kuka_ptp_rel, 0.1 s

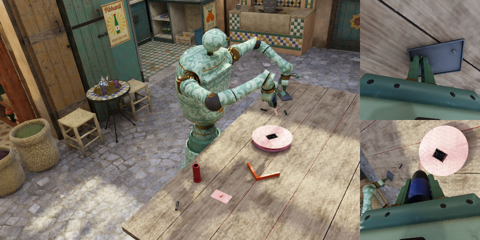R joints 104 29 -79 89 135 -92 88, 534 -39 294, 0 48 -88, 1 -88 -48, 37. L joints 41 91 -64 94 107 -68 -138, 349 567 15, 0 0 -100, 35 -94 0, 8. Torso joints 272. Base. Camera 1156 -1445 1173, -59 61 -54, 76 64 -11

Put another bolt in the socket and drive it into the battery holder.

R: GRIP(20.4)
L: PTP_REL {A1 -0.04, A2 0.10, A3 -0.03, A4 0.19, A5 -0.07, A6 0.04, A7 0.14}
L: GRIP(0.0)
